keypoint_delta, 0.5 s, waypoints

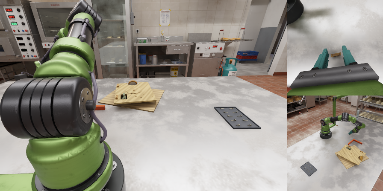R -391 284 402, 10 73 -67, -99 -1 -16, 46. Camera 314, -1 43 90, 100 1 0

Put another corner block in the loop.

R510461437479563637479563634
